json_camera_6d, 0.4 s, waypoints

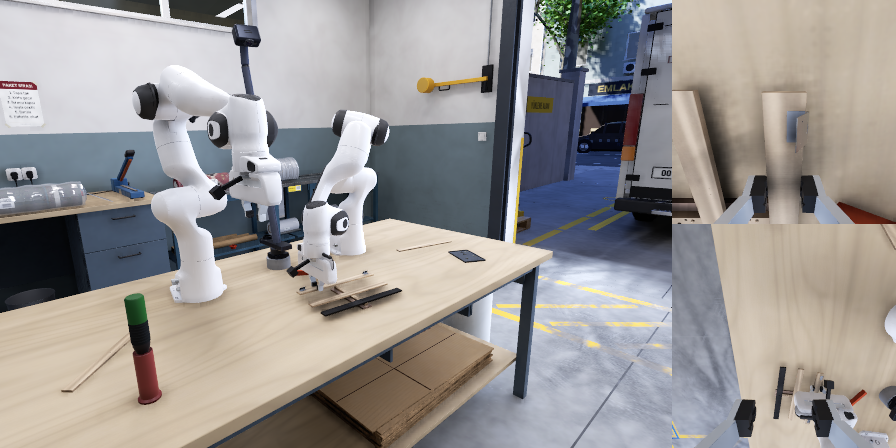R -202 -24 971, 2 97 23, -65 -16 74, 46. L -65 209 1328, 0 98 22, -55 -18 81, 26. Camera 1316, -3 -97 -23
{"right": {"position": [-0.202, -0.024, 0.971], "rotation": [-0.761, 0.167, -0.627, -0.648, -0.161, 0.744], "gripper": 0.046}, "left": {"position": [-0.065, 0.209, 1.328], "rotation": [-0.833, 0.121, -0.540, -0.553, -0.182, 0.813], "gripper": 0.026}}

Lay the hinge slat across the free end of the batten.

{"right": {"position": [-0.202, -0.024, 0.971], "rotation": [-0.761, 0.168, -0.627, -0.649, -0.161, 0.744], "gripper": 0.046}, "left": {"position": [-0.064, 0.214, 1.329], "rotation": [-0.832, 0.120, -0.542, -0.555, -0.179, 0.812], "gripper": 0.000}}
